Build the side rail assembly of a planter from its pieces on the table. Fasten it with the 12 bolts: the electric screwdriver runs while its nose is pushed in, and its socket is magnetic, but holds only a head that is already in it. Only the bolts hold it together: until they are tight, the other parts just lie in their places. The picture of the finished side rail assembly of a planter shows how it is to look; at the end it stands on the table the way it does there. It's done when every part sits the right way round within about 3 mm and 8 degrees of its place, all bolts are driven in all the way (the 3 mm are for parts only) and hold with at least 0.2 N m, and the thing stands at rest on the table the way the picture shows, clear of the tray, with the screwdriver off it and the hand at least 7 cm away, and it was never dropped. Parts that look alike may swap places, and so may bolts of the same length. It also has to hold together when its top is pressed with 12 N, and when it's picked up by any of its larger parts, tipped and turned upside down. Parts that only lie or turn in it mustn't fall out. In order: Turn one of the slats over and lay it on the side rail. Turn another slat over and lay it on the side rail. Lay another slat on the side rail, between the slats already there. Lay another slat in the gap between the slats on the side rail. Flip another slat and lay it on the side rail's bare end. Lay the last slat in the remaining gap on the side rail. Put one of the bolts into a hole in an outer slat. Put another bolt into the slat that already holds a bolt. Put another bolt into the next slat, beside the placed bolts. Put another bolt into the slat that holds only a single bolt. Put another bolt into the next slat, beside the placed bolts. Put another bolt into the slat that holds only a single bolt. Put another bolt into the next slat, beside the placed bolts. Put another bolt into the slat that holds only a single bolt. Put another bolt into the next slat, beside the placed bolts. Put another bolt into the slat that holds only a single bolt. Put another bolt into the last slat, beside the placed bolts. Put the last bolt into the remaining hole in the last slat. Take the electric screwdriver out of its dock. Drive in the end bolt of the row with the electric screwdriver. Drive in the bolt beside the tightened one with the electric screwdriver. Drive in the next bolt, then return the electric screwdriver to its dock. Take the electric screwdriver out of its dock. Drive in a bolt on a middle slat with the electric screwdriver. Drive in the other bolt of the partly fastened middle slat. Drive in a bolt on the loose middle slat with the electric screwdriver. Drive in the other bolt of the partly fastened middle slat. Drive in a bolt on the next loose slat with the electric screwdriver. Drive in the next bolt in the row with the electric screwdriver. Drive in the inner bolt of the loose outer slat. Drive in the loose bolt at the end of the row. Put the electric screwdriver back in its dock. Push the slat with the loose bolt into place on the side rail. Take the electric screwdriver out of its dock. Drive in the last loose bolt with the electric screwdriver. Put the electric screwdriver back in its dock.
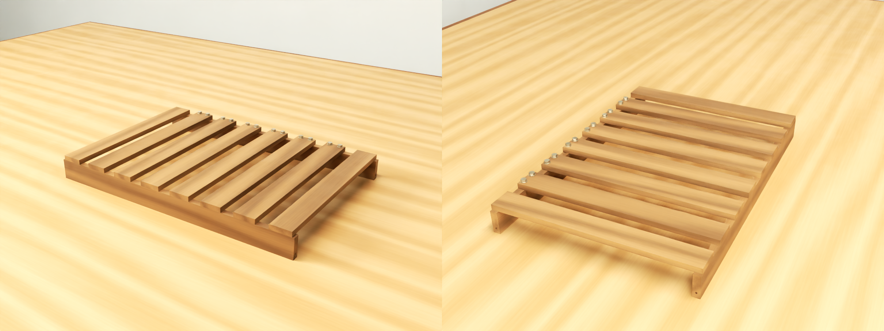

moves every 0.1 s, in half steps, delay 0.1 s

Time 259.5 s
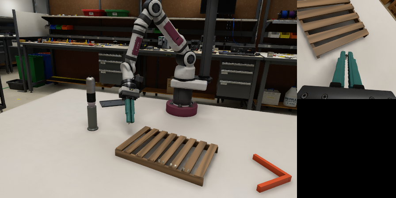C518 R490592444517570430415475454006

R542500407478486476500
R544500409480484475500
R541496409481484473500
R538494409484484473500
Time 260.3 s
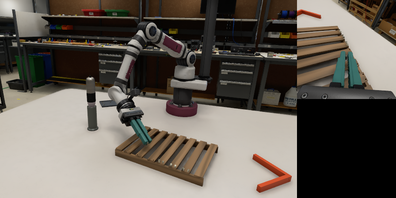C518 R506592407555542428422494438006

R523512450494492483500
R515514464496494487500
R507514479496496493500
R503514489
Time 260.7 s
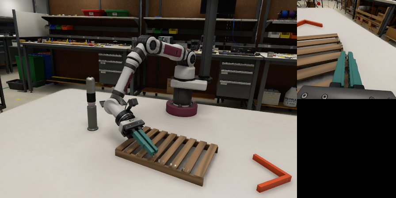C518 R510595399563534430426500433006

hold
hold
hold
hold
R500502500
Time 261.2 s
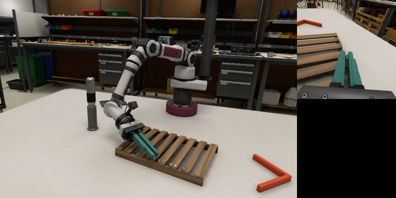C518 R510596399562534430425499434006

hold
R500500500
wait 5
R497500500
R496502501
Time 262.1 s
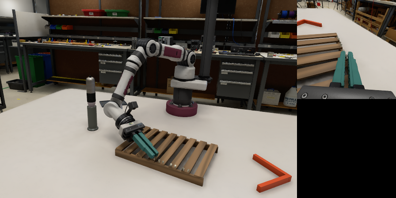C518 R510596399562534430425499434006

R497504500
R500504500
hold
hold
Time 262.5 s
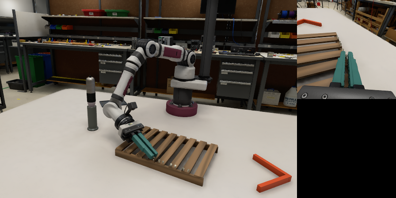C518 R510597399562534430425499434006

hold
hold
hold
hold
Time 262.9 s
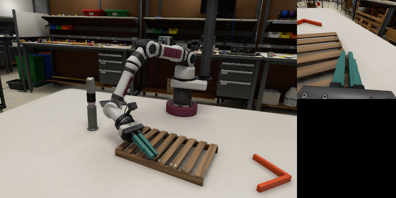C518 R510597399562534430425499434006

hold
hold
R500502500
R500504500
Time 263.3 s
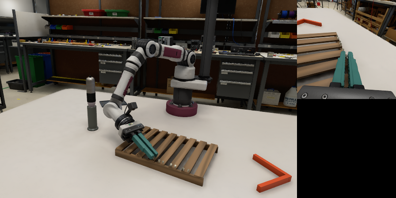C518 R510597399562534429425499434006

R499504501
R497500503
R496498504
R496500504
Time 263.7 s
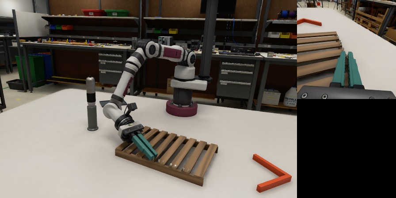C518 R509597399562534429425499434006

R496500504
hold
hold
hold
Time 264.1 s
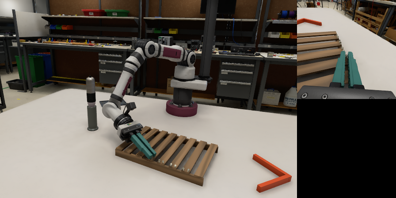C518 R508597400562534429425499434006

hold
R500500500
hold
hold
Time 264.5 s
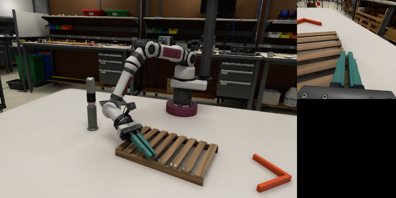C518 R508597400562534429425499434006

hold
hold
hold
hold
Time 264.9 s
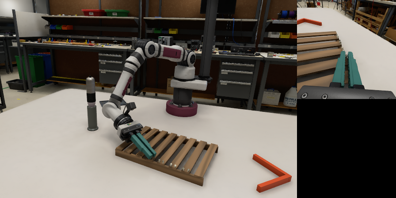C518 R508597400562534429425499434006

hold
hold
hold
hold
hold
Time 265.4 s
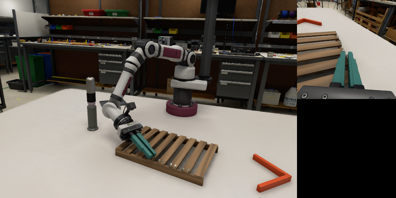C518 R508597400562534429425499434006

hold
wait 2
R500502500
R500504500500500500506
hold
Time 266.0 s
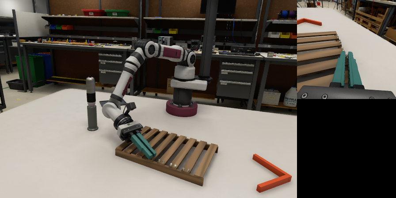C518 R508598400562534430425499434006

hold
hold
hold
R497490503
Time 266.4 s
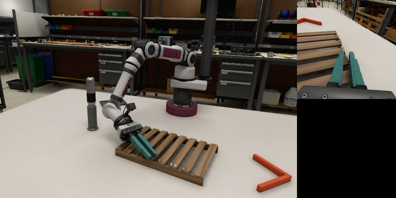C518 R508598400562534429425499434012

R494482509501502501500
R488484527503506506500
R477488547503510511500
R467492566505512518500
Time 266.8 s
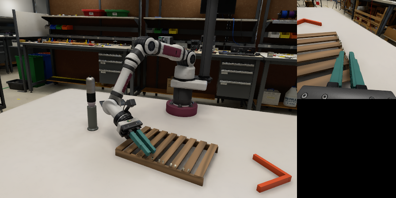C518 R506595404559537428423498436012

R462498580507514521500
R457500587512516522500
R456500588513516524500
R458500590514514522500
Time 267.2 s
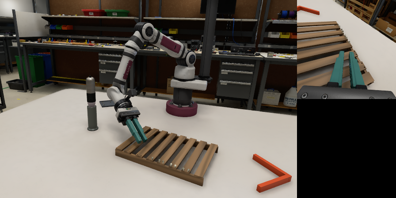C518 R497594422542549424417488446012

R456502594517514522500
R459504594519514521500
R463504592520514519500
R463506592523514519500
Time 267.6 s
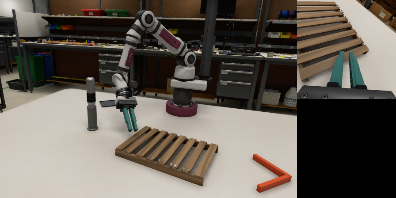C518 R487594445522565428413479455012

R465506594524514518500
R462504597526514517500
R460504598527514515500
R462504597530512512500
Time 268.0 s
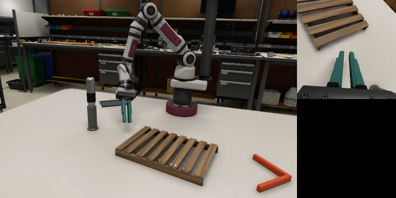C518 R479595466506579439411476461012

R462504594531512511500
R460504593530512509500
R458504593530510507500
R456506594530510504500
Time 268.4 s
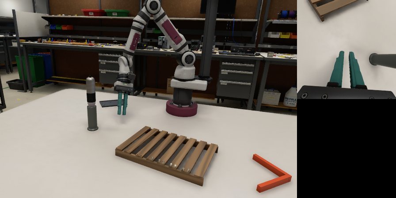C518 R472595484497589454410477463012

R460508595530510504500
R465510597528510502500
R468510597527510501500
R466512598527508501500
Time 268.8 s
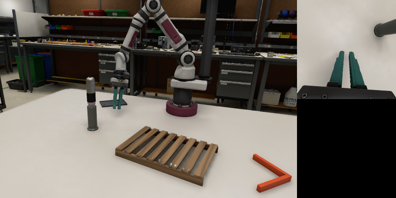C518 R464597505493596472408483465012

R465512600527508498500
R462510600527508498500
R462510602524508498500
R466510601523508497500
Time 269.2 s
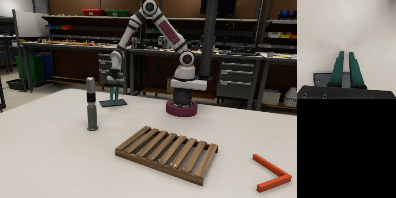C518 R456599526493599490406490468012

R473510599523506497500
R476510588521506498500
R480512575518506498500
R485512561516504498500
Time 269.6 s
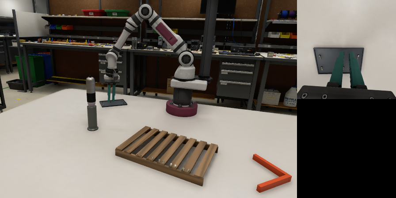C518 R450601548496600505404497472012

R488512544513502498500
R491512530
R496512518506502500500
hold
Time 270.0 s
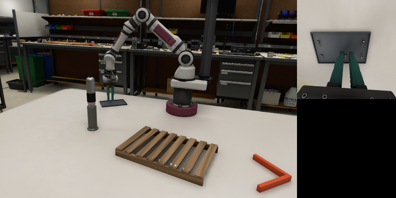C518 R449604554497599510404500473012

R499502501
hold
hold
hold
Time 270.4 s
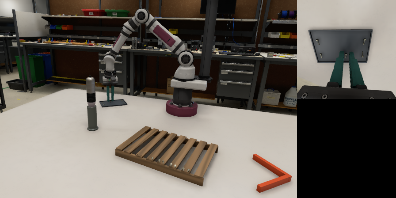C518 R449604555497599512404500474012

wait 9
R500504503
R499508504
R500510503
R501510501
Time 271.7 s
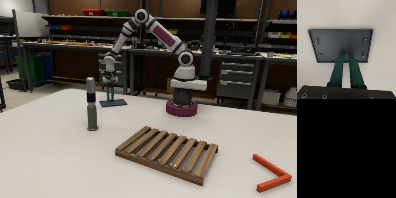C518 R448606555497599512404500474012

R501508501
hold
hold
R500500500500500500497
